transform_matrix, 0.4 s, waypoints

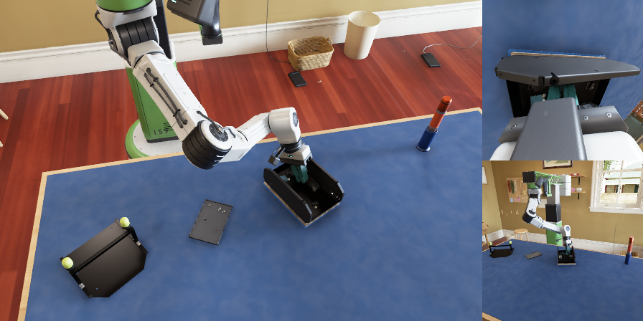R 540 458 799, 33 26 -91, 65 64 42, 9. Base. Camera 1301 102 1819, -65 13 -75, 19 98 0
matrix: -0.687 0.649 0.326 0.540 0.726 0.636 0.261 0.458 -0.038 0.416 -0.909 0.799; gripper: 0.009
base: 0.000 0.000 0.000

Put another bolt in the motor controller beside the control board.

matrix: -0.669 0.680 0.300 0.546 0.743 0.620 0.253 0.441 -0.014 0.392 -0.920 0.870; gripper: 0.010
